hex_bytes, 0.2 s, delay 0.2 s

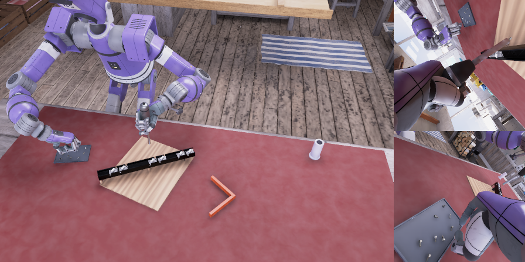R -551 1036 929, 8 99 -13, 93 -3 36, 5, tips 18 33 107, 18 61 108, 7 43 74, -10 40 66. L -210 855 861, -15 21 -97, 97 -14 -18, 0, tips 37 -65 102, 20 -35 71, 5 -35 70, -9 -31 66. Base. Camera 1082, 0 70 72, 100 1 0

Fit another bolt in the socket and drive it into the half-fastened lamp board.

7FB7F18037FA846800F3F80080080080080080080080080080080080089D9878197807FC7F8FFF800800800800800800800800800800800800800800800
